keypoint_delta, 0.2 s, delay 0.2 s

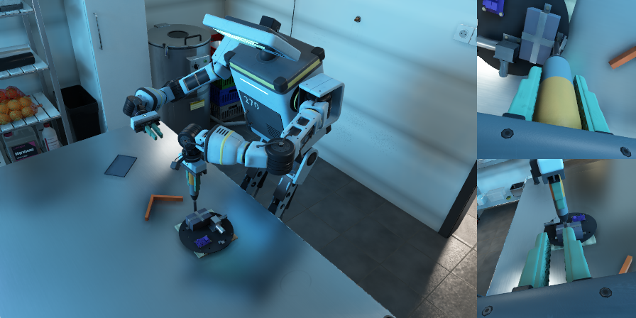R -280 858 1281, 62 19 -76, -77 0 -63, 15. L -119 935 1079, 3 100 -5, -64 5 77, 34. Base. Camera 1113, 3 60 80, 100 -5 0

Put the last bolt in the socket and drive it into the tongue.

R500500500 L500500500522498474478502526 B500500500
